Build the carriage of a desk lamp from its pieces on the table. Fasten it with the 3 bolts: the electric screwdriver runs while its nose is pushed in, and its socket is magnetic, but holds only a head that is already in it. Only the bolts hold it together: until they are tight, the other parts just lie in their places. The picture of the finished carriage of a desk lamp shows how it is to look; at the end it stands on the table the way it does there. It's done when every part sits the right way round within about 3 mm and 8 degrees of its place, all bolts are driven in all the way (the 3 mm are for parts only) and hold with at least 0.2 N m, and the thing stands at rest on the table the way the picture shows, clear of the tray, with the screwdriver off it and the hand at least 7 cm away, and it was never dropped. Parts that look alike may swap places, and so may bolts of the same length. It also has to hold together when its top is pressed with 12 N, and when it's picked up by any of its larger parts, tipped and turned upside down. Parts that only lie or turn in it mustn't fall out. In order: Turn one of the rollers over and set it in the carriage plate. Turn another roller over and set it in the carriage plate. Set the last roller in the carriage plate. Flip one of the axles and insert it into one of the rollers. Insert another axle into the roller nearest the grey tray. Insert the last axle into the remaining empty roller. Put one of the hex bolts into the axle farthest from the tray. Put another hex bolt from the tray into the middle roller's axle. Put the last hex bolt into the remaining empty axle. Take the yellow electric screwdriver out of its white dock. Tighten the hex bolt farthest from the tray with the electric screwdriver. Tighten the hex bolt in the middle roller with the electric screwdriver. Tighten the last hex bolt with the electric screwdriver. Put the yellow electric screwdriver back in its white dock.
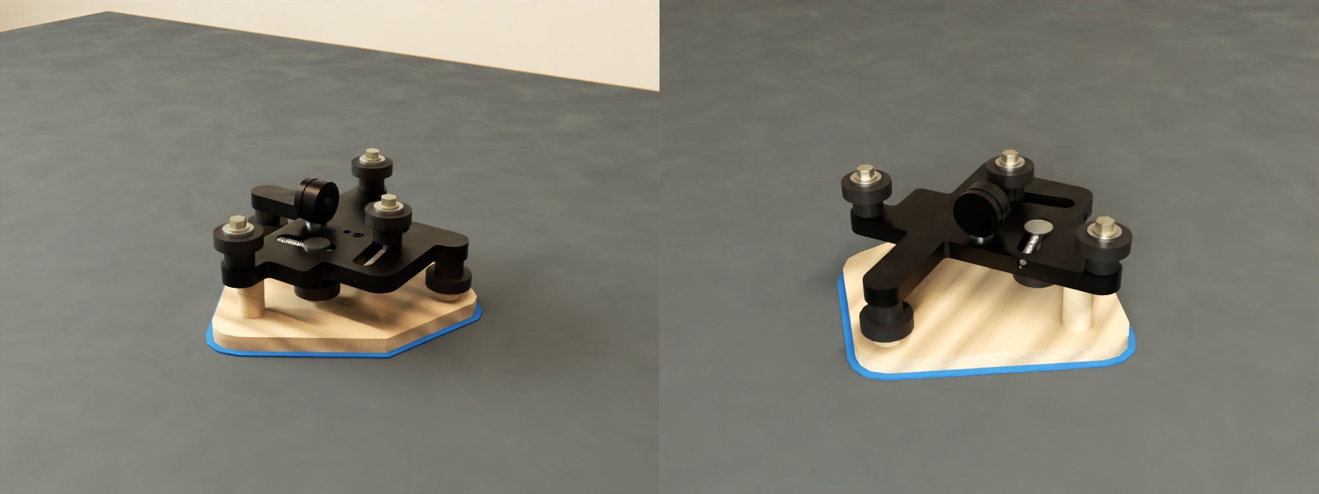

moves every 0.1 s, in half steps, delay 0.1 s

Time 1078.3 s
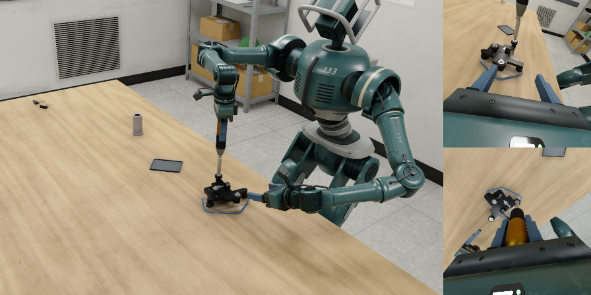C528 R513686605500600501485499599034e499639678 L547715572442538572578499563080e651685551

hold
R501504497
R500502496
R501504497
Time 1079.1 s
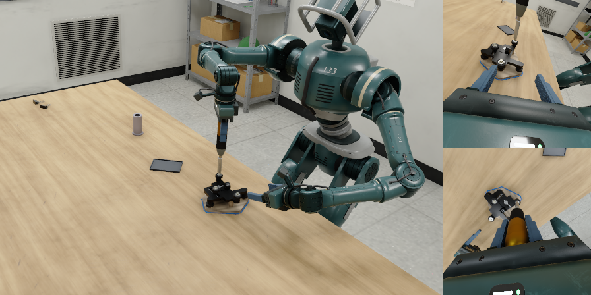C528 R514686605500600501485499599034e499639677 L547715572442538572578499563080e651685551

R496506500
R496506498
R498506497
R502506496
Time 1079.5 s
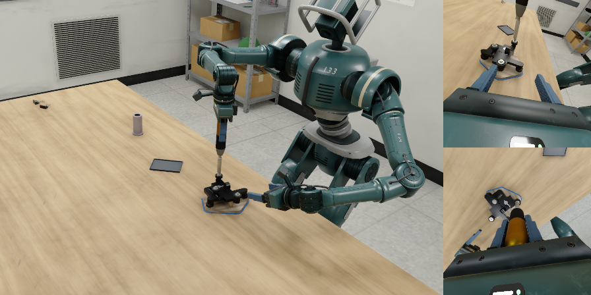C528 R513686605500600501485500599034e499640678 L547715572442538572578500563080e651685551

R503506498500500500500
R503506501
hold
hold
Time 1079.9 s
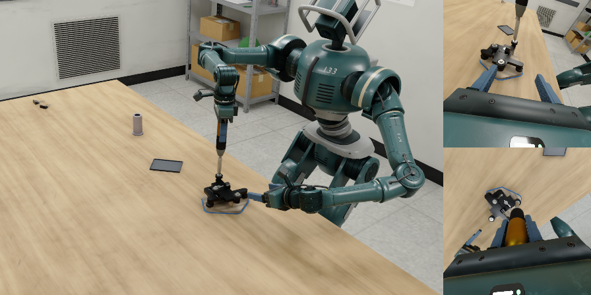C528 R514686605500600501485499599034e499639677 L547715572442538572578500563080e651685551

hold
hold
hold
hold
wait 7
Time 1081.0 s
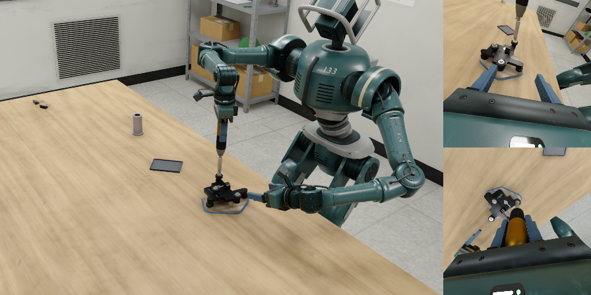C528 R514686605500600501485499599034e499639677 L547715572442538572578500563080e651685551

hold
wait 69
R500504500
R498500501
R498494501
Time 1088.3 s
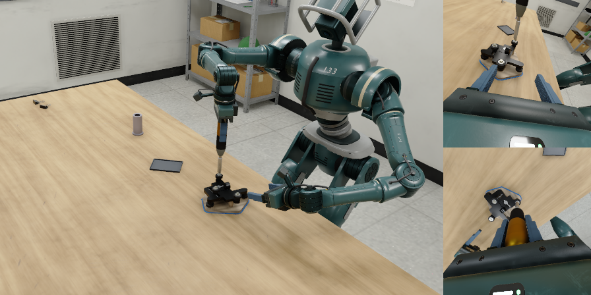C528 R514686605500600501485499599034e499639677 L547715572442538572578500563080e651685551

R500492500
R501488502
hold
R501494502
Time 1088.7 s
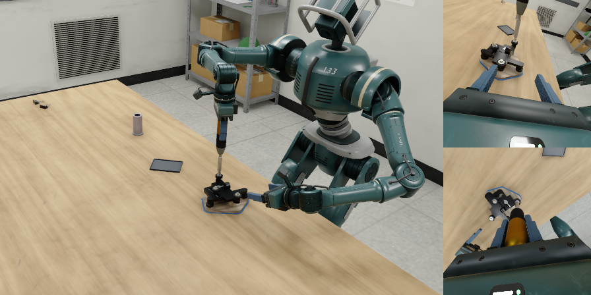C528 R514685605500600501485499599034e499639677 L547715572442538572578499563080e651685551

R501500502
R501504502
R501508502
R500508500
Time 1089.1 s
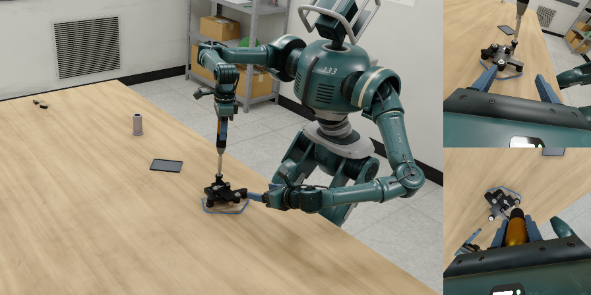C528 R514686605500600501485499599034e499639678 L547715572442538572578499563080e651685551

R500506500
R500498500
hold
hold
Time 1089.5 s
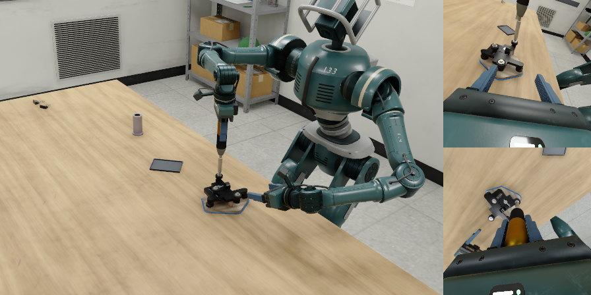C528 R514686605501600501485499599034e499639678 L547715572442538572578499563080e651685551

hold
hold
hold
hold
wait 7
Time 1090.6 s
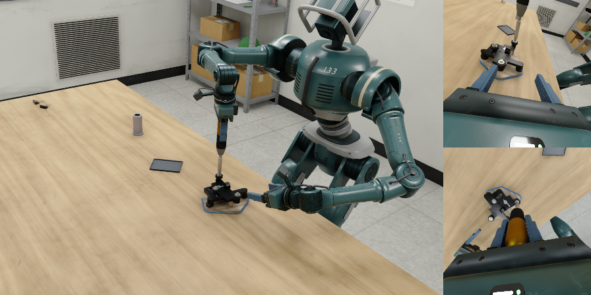C528 R514686605500600501485499599034e499639678 L547715572442538572578499563080e651685551

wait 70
R500502500
R500508500
R500510500
R498510501
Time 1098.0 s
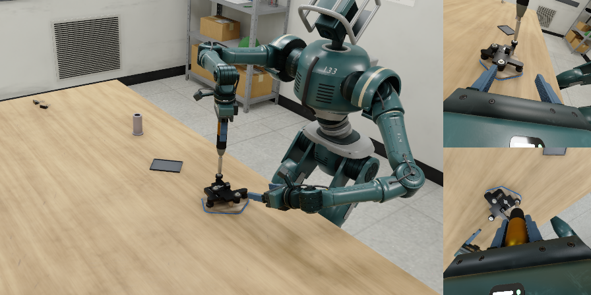C528 R514686605501600500485500599034e499640678 L547715572442538572578500563080e651685551

hold
R496504498
hold
R501500497
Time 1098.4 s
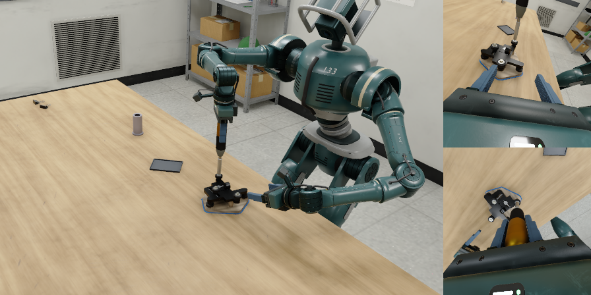C528 R513687605501600501485499599034e499640678 L547715572442538572578499563080e651685551

hold
R503500501
hold
R500500504
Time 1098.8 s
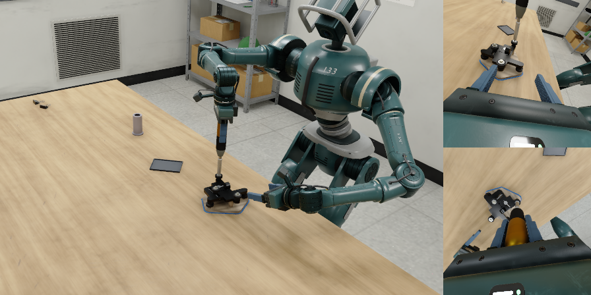C528 R514687605500600501485499599034e499640677 L547715572442538572578499563080e651685551

R498500504
R496500500
hold
R498500497
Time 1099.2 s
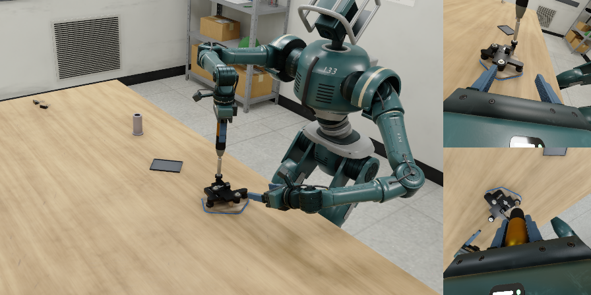C528 R513687605501600501485500599034e499640678 L547715572442538572578499563080e651685551

R501500497
R502500499
hold
R501500502
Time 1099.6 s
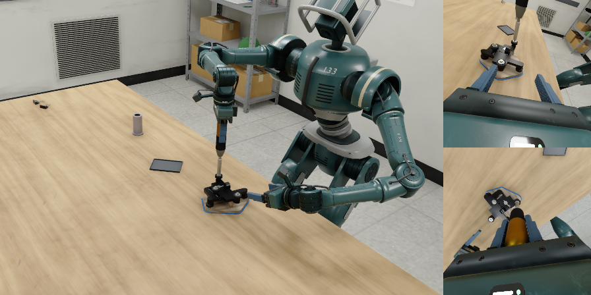C528 R513687605500600501485499599034e499640677 L547715572442538572578499563080e651685551

hold
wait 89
R500504500
R500508500
R500510500
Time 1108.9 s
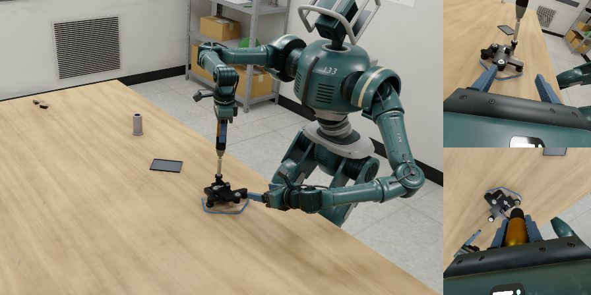C528 R514687605500600501485499599034e499640678 L547715572442538572578499563080e651685551

R500510500
R500510500
R500512500
hold
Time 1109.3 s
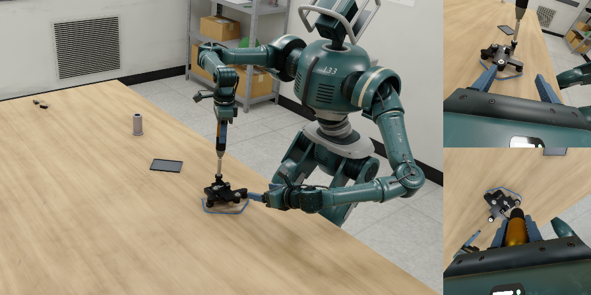C528 R514688605500600501485499599034e499640678 L547715572442538572578500563080e651685551

R500512500
hold
R500512500
hold
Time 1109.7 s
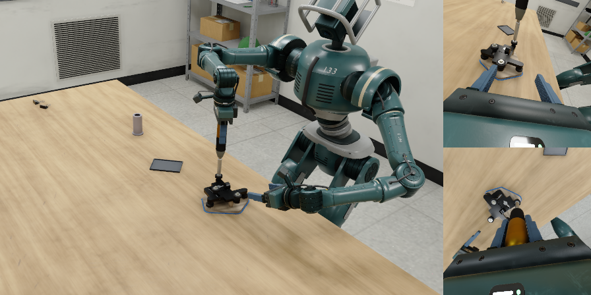C528 R514688605500600501485499599034e499641678 L547715572442538572578500563080e651685551

R500512500
R500514500
hold
hold
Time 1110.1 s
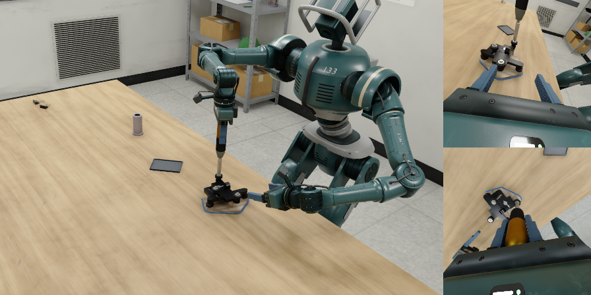C528 R514689605500600501485499599034e499641678 L547715572442538572578500563080e651685551

hold
hold
R500514500
hold
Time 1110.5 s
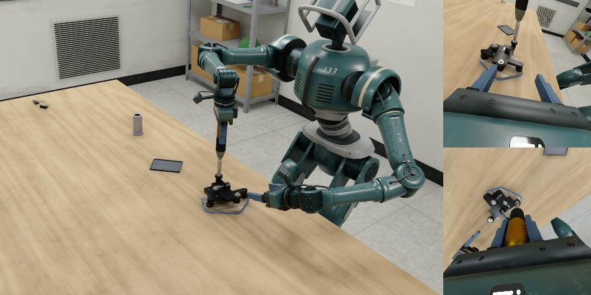C528 R514689605500600501485499599034e499641677 L547715572442538572578500563080e651685551

hold
hold
hold
R500514500
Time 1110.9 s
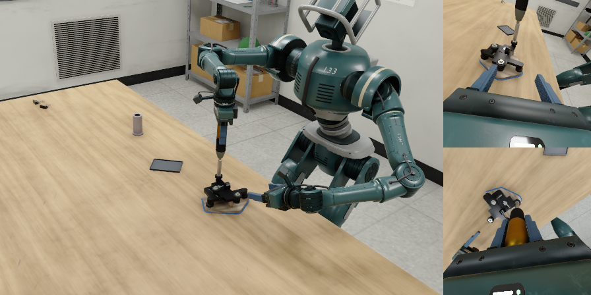C528 R514689605500600501485499599034e499641677 L547715572442538572578500563080e651685551

hold
hold
hold
hold
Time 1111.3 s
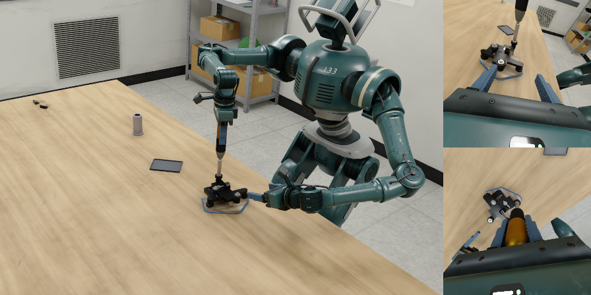C528 R514689605500600501485499599034e499641677 L547715572442538572578500563080e651685551

R500514500
hold
hold
hold
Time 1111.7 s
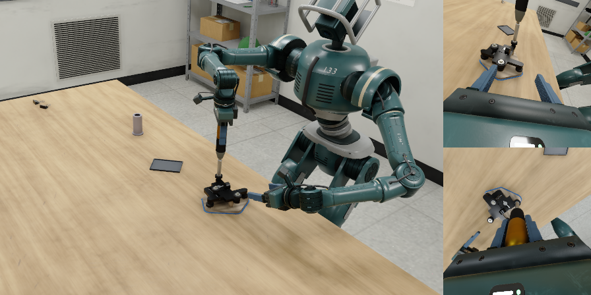C528 R514689605500600501485499599034e499641677 L547715572442538572578500563080e651685551

hold
R500514500
hold
hold
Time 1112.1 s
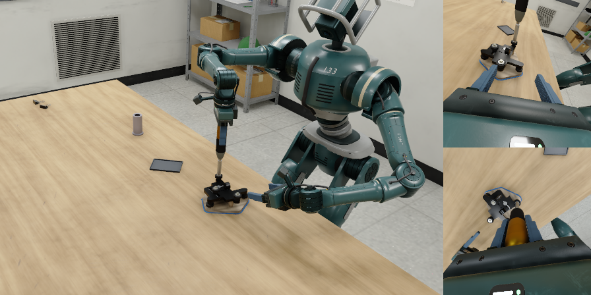C528 R514690605500600501485499599034e499641677 L547715572442538572578500563080e651685551

hold
hold
R499514498
hold
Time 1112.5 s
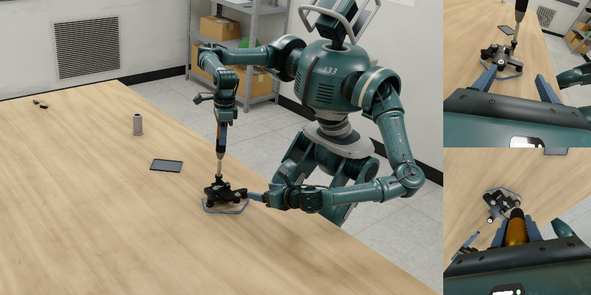C528 R514690605500600501484499599034e499641678 L547715572442538572578500563080e651685551

hold
R500514500
hold
hold
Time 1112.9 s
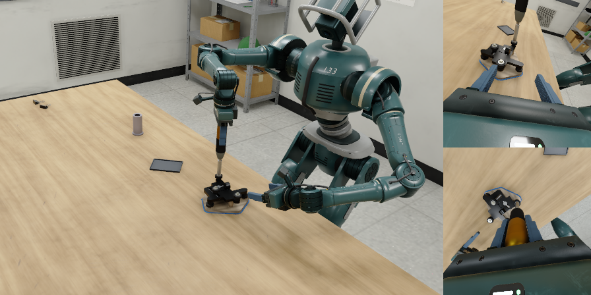C528 R514690605500600501485499599034e499641677 L547715572442538572578500563080e651685551

Re499534498
hold
hold
hold
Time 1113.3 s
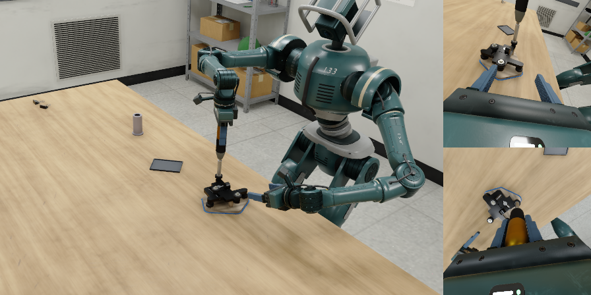C528 R514690605500600501485499599034e499645677 L547715572442538572578500563080e651685551

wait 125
R500512500 L503498493
R500510500 L510494486
R499504498 L522490472
R499498498 L533484458
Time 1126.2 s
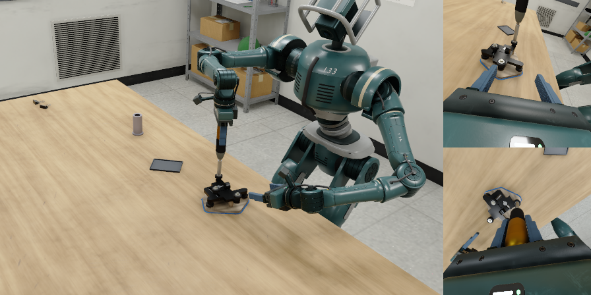C528 R514690605500600501485499599034e499645677 L548714571442538572578500563080e651684551

R498490501 L539482450
R496482505 L540480451
R486476516 L533484463
R474470530 L524486473
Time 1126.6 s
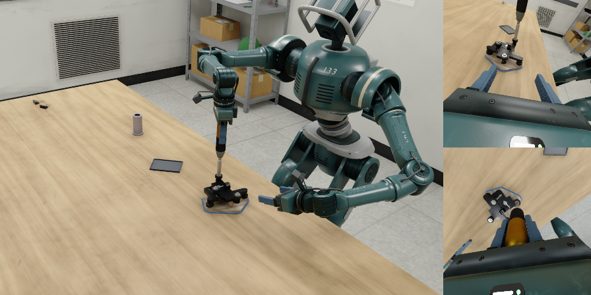C528 R513688605501600500485500599034e499644678 L555710561442538572578499563080e656681550

R459476547 L513494487
R443484564
R433488575
R429490580
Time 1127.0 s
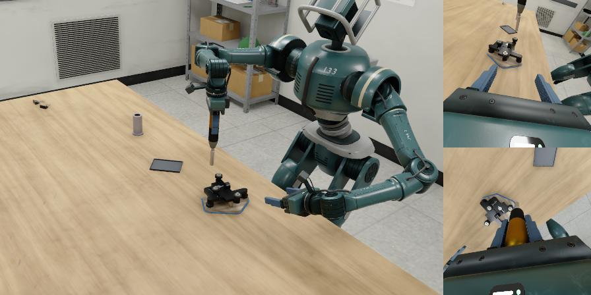C528 R505684615500600501485499599034e496642687 L559709558442538572578500563080e658679549

R429492580 L500500500
R429492582
R429492582
R429492582
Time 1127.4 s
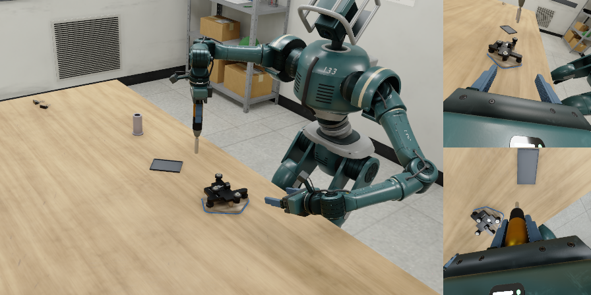C528 R491682631500600500485500599034e493643704 L559709558442538572578499563080e658679549

R431492578
R431492581
R431492581
R431492581
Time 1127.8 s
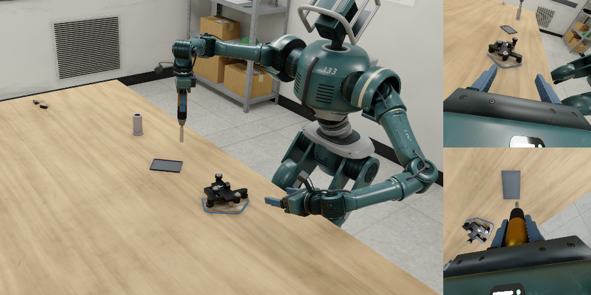C528 R476681649500600500485500599034e494643719 L559709558442538572578499563080e658679549

R429492580
R429492580
R428494581
R429494582e510492531
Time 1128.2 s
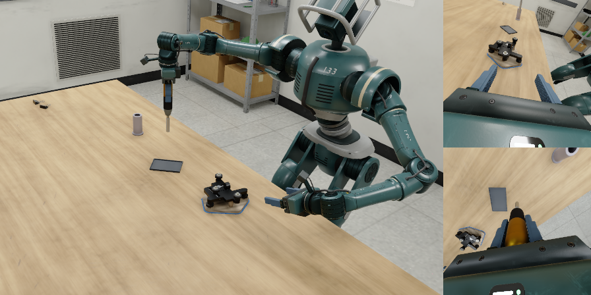C528 R461680666501600501485499599034e496643729 L558709558442538572578499563080e658679549

R431494581
R429492580
R428492581500502500500
R429492582
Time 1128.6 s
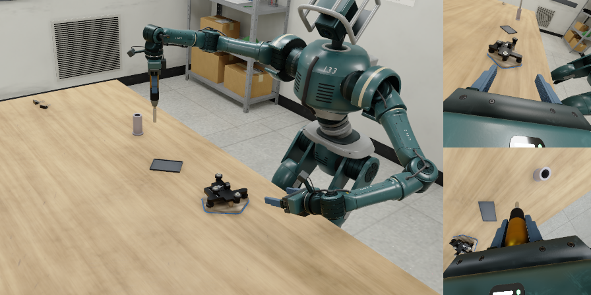C528 R446679683501600501485500599034e498642734 L559709558442538572578500563080e658679549

R433494577
R439498571
R449504558
R462510541
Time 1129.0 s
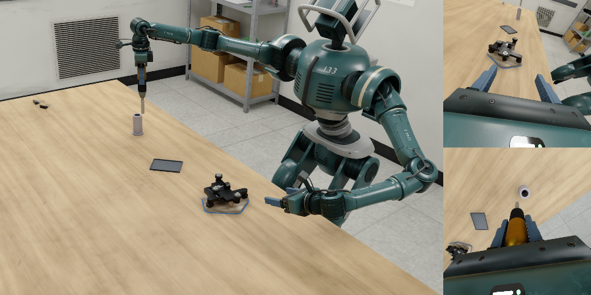C528 R432678700501600500486500599034e497641732 L558709558442538572578499563080e658679550

R478512521
R491510508
R498506501
hold
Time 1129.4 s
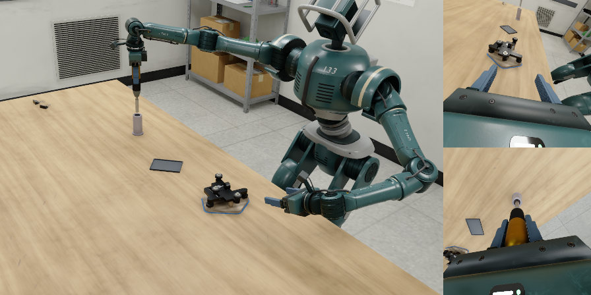C528 R427681706501600500485500599034e496641729 L558709558442538572578499563080e658679550

hold
hold
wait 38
R500500500
R501504502
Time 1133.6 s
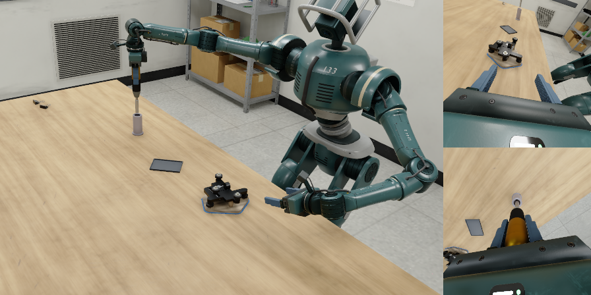C528 R427681706501600501486500599034e496641729 L558709558442538572578499563080e658679549

R501514502
R503524501
R502536499
R502542499
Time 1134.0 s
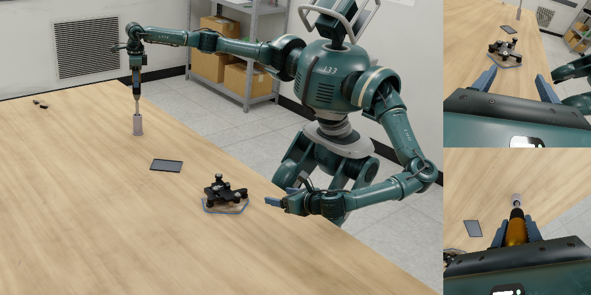C528 R427685706501600501485499599034e497642730 L558709558442538572578499563080e658679549

R502544499
R500540500
R500536500
R500534500
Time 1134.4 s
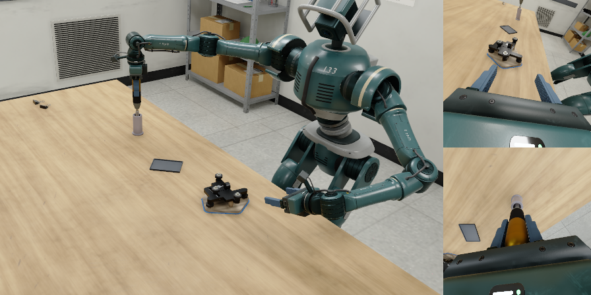C528 R427695706501600501486500599034e497646732 L558709558442538572578499563080e658679549

R500526500
R502518499
R502508499
hold
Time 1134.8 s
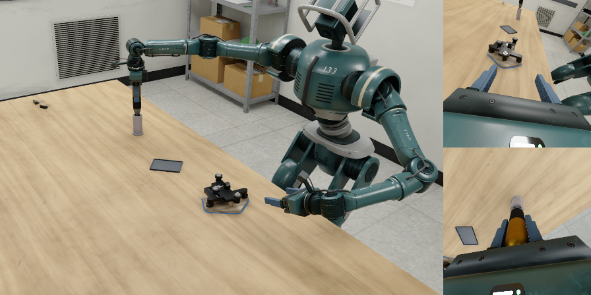C528 R427700706501600500486500599034e497648732 L558709558442538572578499563080e658679549

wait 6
R500498500
R500502500
R500506500
R500508500
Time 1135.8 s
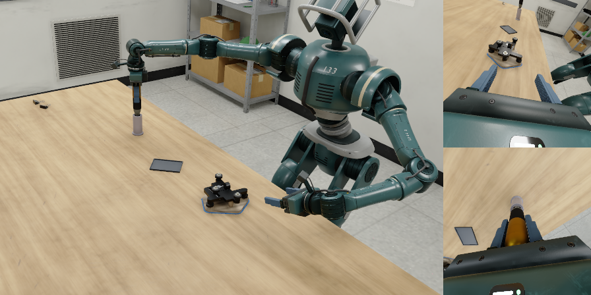C528 R427701706501600501486500599034e497649732 L558709558442538572578499563080e658679549

R500508500
R500508500
R500508500
R502508499
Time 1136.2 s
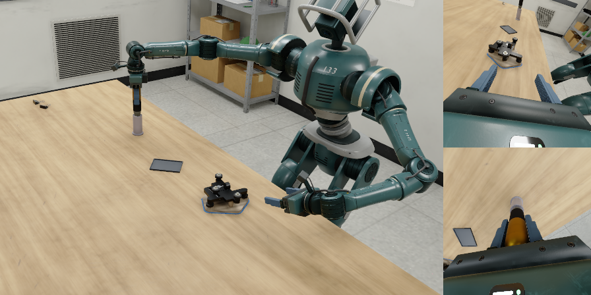C528 R427703706501600500486500599034e497649732 L558709558442538572578499563080e658679549

R500508500
R500498500
hold
hold
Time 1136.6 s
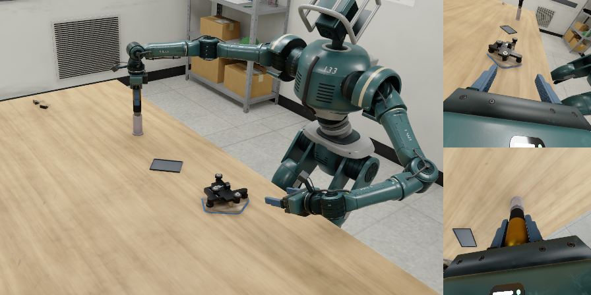C528 R427704706501600501486500599034e497650732 L559709558442538572578500563080e658679550

hold
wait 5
R500500500500500500520
hold
hold
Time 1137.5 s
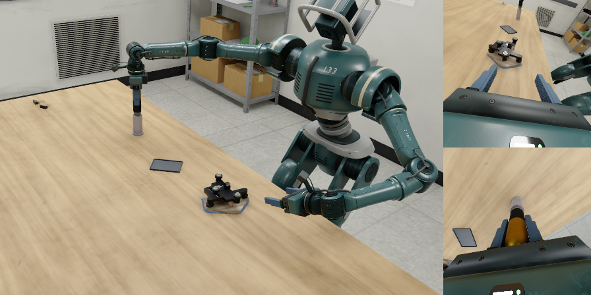C528 R427704706501600500486500599037e497650732 L559709558442538572578499563080e658679549

hold
R500498500
R500492500
R500482500
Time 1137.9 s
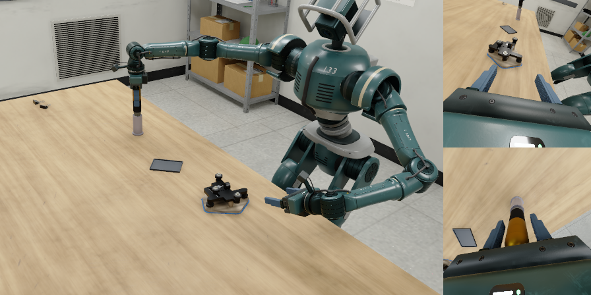C528 R427704706501600500486500599054e497650732 L559709558442538572578499563080e658679549

R500466500
R500452500
R500436500
R499428498
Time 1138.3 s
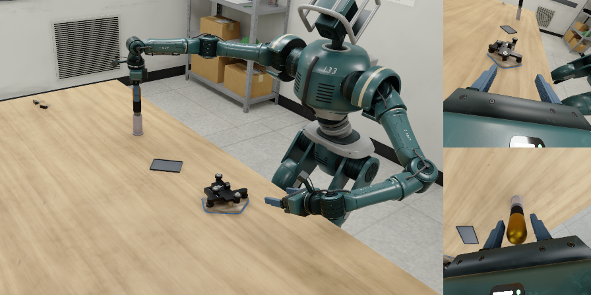C528 R427697706501600501485500599054e497647732 L559709558442538572578499563080e658679549

R499430498
R500438500
R501454502
R501470502
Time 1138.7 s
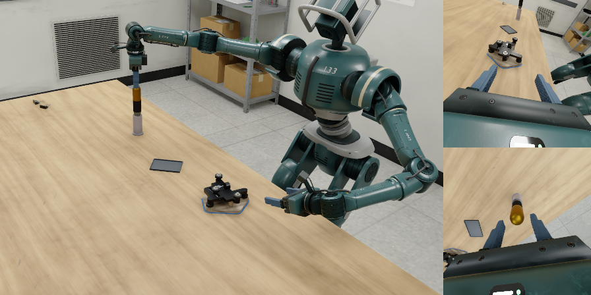C528 R427683706501600500486500599054e496642730 L559709558442538572578499563080e658679549

R500486500
hold
hold
hold
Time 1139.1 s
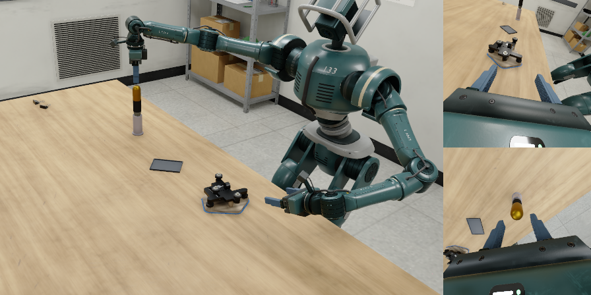C528 R427679706501600500485500599054e496640729 L559709558442538572578499563080e658679549

hold
hold
hold
hold
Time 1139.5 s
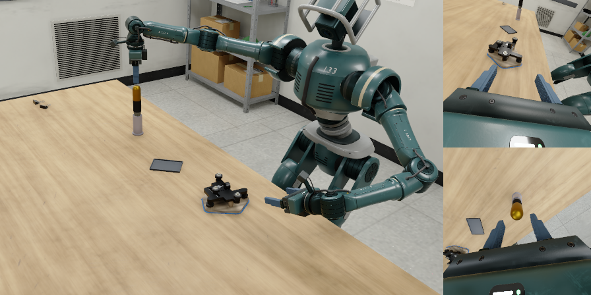C528 R427679706501600501485500599054e496640729 L559709558442538572578499563080e658679549

hold
hold
hold
hold
